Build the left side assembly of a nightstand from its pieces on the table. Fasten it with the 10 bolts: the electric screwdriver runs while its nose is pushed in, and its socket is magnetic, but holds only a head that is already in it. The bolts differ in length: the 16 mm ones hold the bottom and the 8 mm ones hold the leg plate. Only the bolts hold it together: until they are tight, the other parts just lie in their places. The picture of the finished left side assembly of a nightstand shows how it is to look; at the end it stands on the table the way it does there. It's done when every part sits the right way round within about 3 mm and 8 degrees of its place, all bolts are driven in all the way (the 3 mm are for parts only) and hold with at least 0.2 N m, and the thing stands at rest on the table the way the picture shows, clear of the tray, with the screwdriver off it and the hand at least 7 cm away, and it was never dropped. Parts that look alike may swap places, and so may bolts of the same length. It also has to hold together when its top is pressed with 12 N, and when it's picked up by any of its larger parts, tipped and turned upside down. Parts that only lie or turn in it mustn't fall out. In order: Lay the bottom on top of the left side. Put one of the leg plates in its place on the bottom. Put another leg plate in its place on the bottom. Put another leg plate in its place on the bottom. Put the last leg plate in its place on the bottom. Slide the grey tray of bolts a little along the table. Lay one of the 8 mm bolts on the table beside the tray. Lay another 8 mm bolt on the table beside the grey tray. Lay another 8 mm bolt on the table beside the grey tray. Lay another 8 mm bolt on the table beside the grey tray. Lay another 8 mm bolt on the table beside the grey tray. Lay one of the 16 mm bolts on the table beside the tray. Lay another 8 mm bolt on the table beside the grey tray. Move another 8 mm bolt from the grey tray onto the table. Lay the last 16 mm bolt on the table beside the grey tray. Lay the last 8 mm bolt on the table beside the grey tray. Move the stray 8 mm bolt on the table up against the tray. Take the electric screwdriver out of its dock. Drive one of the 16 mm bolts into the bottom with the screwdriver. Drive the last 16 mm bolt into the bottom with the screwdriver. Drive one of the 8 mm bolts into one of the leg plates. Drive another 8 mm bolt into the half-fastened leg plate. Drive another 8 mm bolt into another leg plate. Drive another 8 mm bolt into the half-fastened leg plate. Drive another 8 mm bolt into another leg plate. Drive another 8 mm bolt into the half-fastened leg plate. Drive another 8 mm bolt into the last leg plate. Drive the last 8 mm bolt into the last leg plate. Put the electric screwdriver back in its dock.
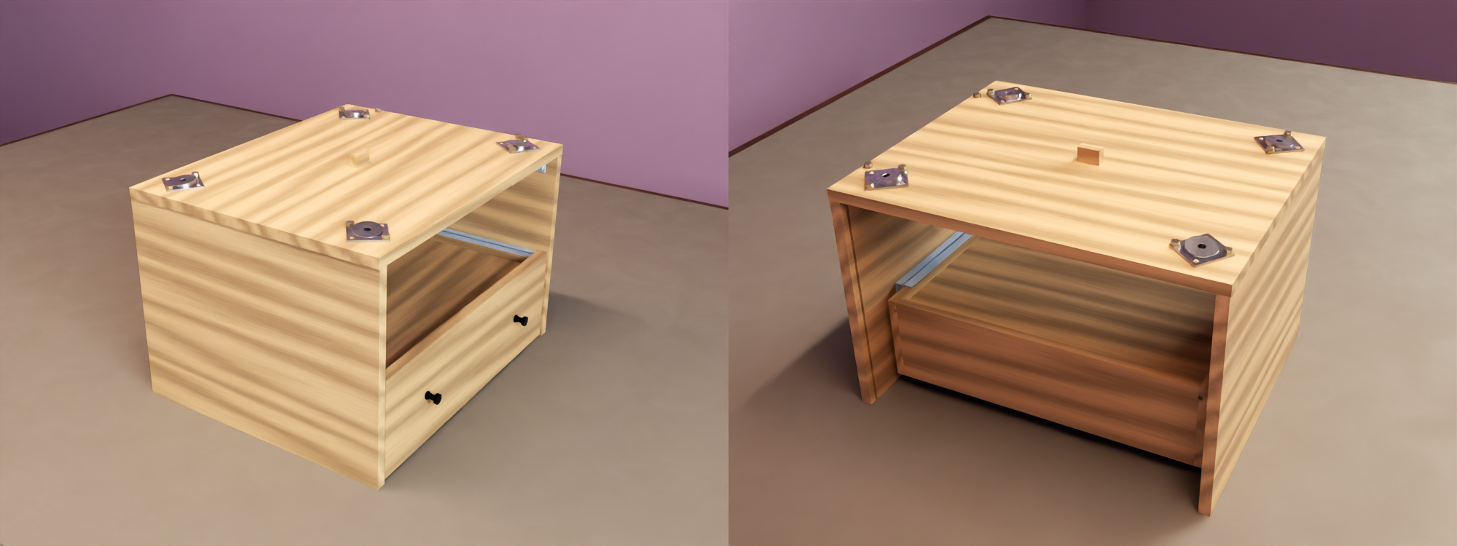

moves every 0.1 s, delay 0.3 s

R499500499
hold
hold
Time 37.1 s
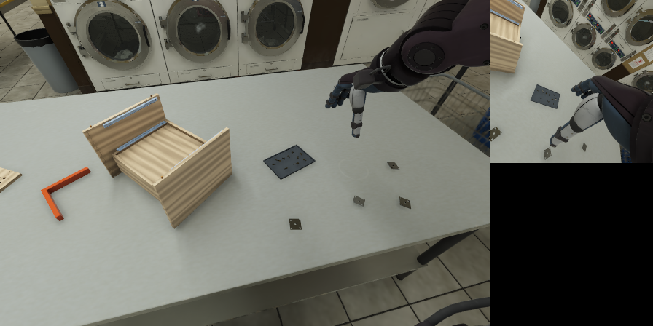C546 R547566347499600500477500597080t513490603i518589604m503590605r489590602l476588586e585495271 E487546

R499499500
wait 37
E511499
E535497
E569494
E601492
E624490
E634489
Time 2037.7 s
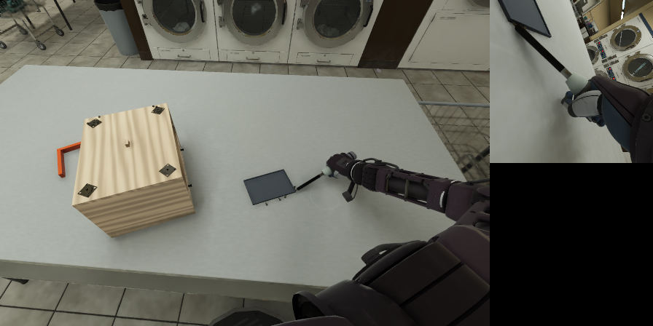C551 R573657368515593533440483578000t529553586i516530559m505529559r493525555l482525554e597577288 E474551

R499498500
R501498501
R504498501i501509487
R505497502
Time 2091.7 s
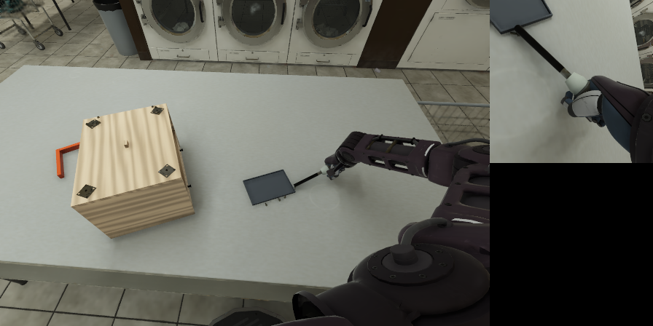C551 R574655361535591477469534589000t530553586i517530559m505529559r492525555l482525553e591568301 E474551

hold
Rr499510490e501510494
hold
R502498500
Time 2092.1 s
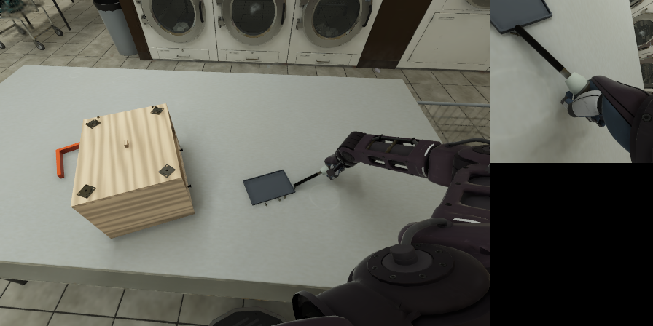C551 R574655361535591477469534589000t530553586i517530559m505529559r493526555l482525553e591568301 E474551

R503496502500499499500
R505496503r498510490
R507497503
R505498502
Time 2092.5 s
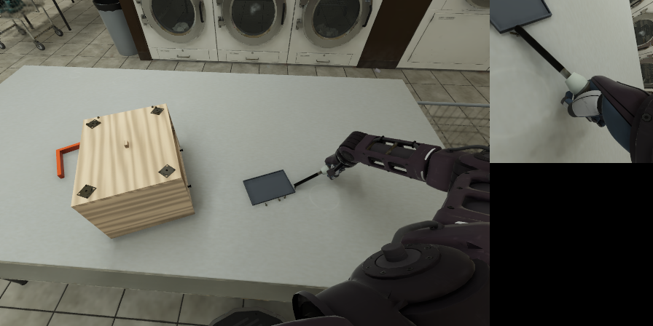C551 R574655361535591477469534589000t530553586i517530559m505529559r493526555l482525553e592571300 E474551

hold
hold
hold
hold
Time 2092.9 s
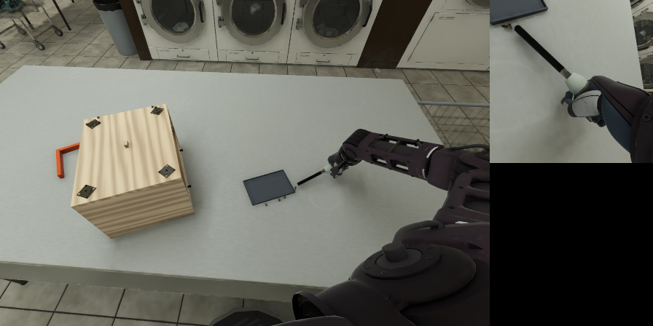C551 R577655362536591477469535588000t530553586i517530559m505529559r492525555l482525553e592571300 E474551

Ri500509487r499510491
hold
hold
Ri501509487
hold
hold
hold
hold
Rm500510492
hold
hold
hold
Rr499510490
hold
hold
hold
hold
hold
Rl501509486
Ri502509487
Rm499509491
hold
hold
Ri501509487m500509491l500509486
hold
hold
hold
hold
Rl499509487
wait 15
Ri500509487
Rl500509486
hold
R500498497500502500500i501509487
R499498494500503500500
R498498492501504500500
R498498491501504500500
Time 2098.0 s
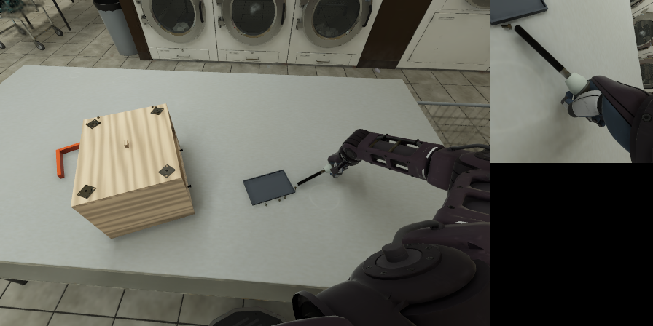C551 R577655362536591477469535588000t529553586i516530559m505529559r493526555l482525553e592571300 E474551

R498498492500504501500
R498498492500504501500
R498498492500505500500
R498498492500505500500
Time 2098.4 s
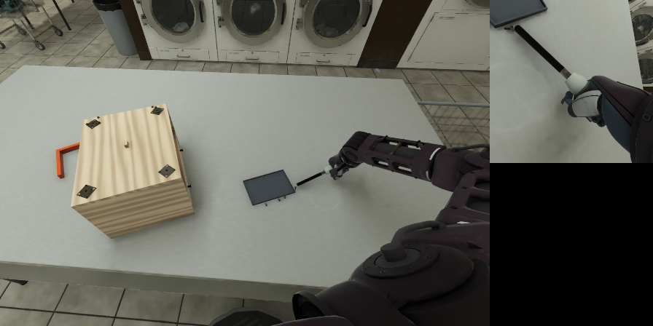C551 R577654359534591476473534590000t529553586i516530559m505529559r493526555l482525553e593569299 E474551

R497498492500504500500
R498497492500504500500
R498498492500504500500
R498498492500504500500
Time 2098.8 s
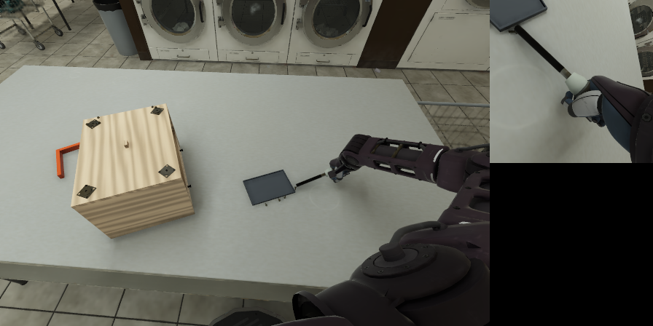C551 R576654356532591474479534592000t529553586i516530559m505529559r493526555l482525553e594568298 E474551

R498499492500504500500
R498499493500504500500
R498500494500503500500
R498501496i502509487
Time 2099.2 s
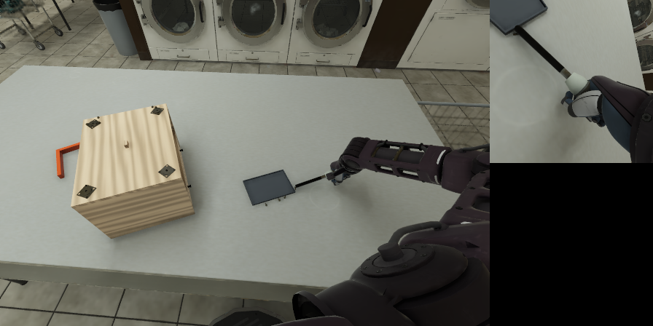C551 R575654353531591472485534593000t529553586i516530559m505529559r493526555l482525553e595567297 E474551

hold
hold
hold
Ri501509487
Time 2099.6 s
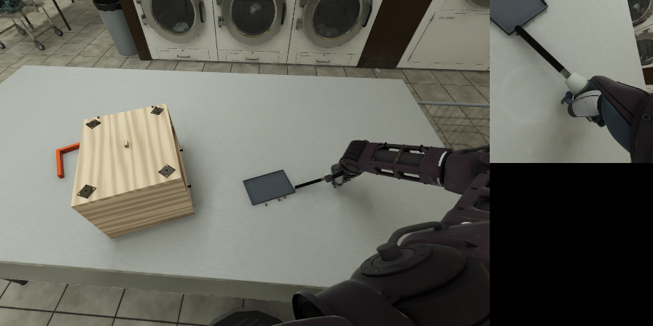C551 R575654351530591470489534593000t529553586i517530559m505529559r493526555l482525553e595566296 E474551

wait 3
R499499500
R499500499
R499500499500501500500
R499500499
hold
R499500499l501509486
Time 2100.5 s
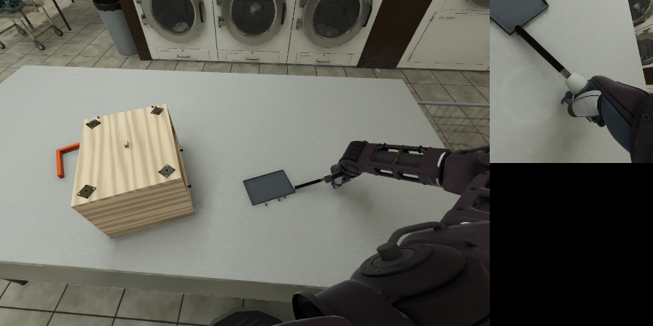C551 R575655351529591470489534593000t530553586i517530559m505529559r493526555l482525553e595567296 E474551

R499500499
R499500499
hold
R500500499
hold
